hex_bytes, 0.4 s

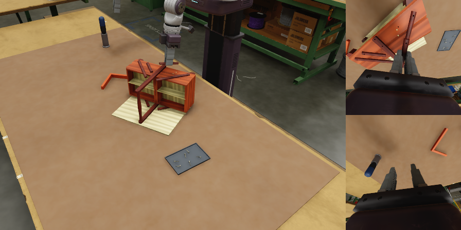R -307 508 1499, -18 98 -6, 31 0 -95, 40. L -19 559 1015, -11 99 -13, 31 -9 -95, 12. Base. Camera 802, 0 64 77, 100 0 0

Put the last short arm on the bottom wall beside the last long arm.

9127167DA8099E48B092D8B57869998E89937FDFF4800800800
